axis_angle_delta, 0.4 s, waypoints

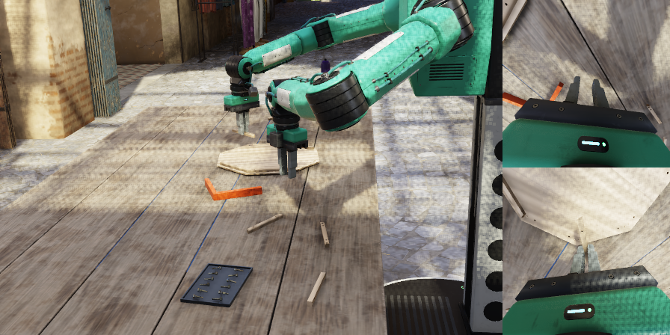R 638 -209 64, 0 0 -100, 70 72 0, 8. L 447 217 65, 1 0 -100, -72 69 0, 24. Base. Camera 268 1773 589, 17 -94 -31, -99 -16 -5

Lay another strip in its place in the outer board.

right position: 4.8 10.0 -0.5; rotation: -0.01 0.00 -1.00 27.9; gripper: 0.0
left position: -4.8 10.9 -0.1; rotation: -0.01 0.01 1.00 24.6
base: 0.0 0.0 0.0
